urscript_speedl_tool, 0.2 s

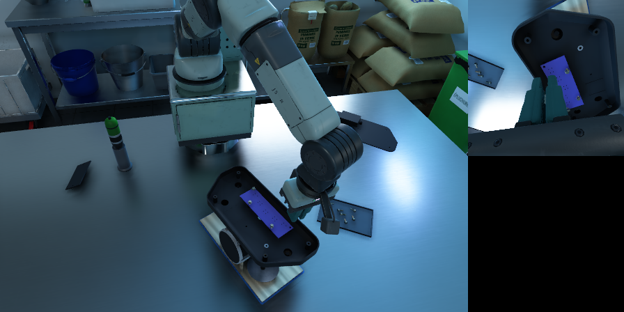R 143 562 411, -7 98 19, -93 0 -36, 8. Camera 1517, 1 69 72, 100 -2 0

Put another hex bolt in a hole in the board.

speedl(in_tool([0.024, -0.004, 0.131, 0.00, 0.00, 0.00]), a=5)
rq_move(254)
